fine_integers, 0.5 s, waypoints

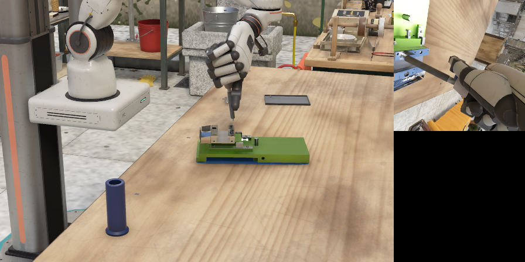R 479 -244 961, -81 -39 -44, 52 -82 -24, 0, tips 94 135 112, 31 53 96, 8 51 81, -16 50 77, -40 58 88. Base. Camera 955 -1794 1415, -28 90 -34, 96 29 0
47949,-24394,96087,24284,9077,-16008,0,9392,13494,11202,3079,5261,9556,758,5064,8091,-1629,4998,7704,-4024,5772,8840,0,0,0

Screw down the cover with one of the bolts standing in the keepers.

47910,-24366,95899,24364,9068,-15927,0,9180,13544,11303,3079,5286,9191,729,5239,7843,-1691,5152,7541,-4032,5832,8709,0,-14,-2
